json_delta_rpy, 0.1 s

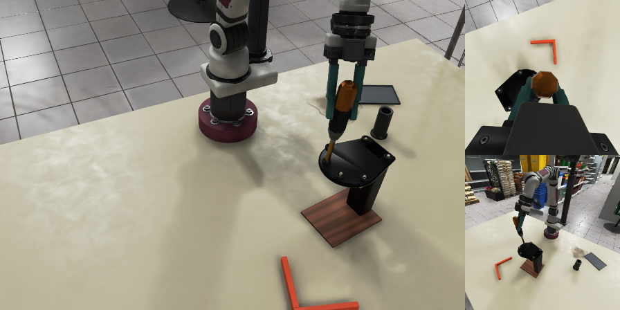R 428 25 348, 36 -18 -92, -45 -89 0, 30. Camera 937 -445 871, -65 32 -69, 42 91 2

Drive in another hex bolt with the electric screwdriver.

{"arm": {"grip": 0.00}}
